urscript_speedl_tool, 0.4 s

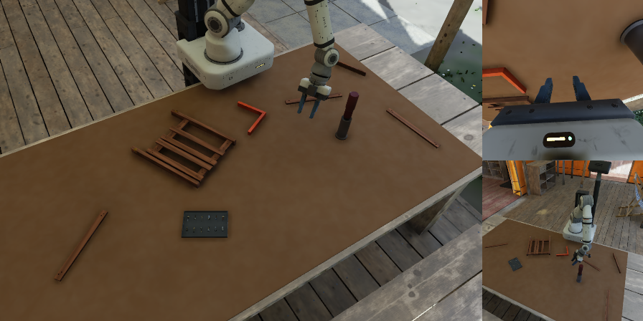R 256 1007 1037, -26 88 -40, 85 0 -53, 40. Base. Camera 1849, 0 78 62, 100 -1 0

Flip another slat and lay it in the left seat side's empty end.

speedl(in_tool([0.126, 0.148, -0.076, -0.35, -0.21, -0.56]), a=5)
rq_move(161)
set_base([0.000, 0.000, 0.000])
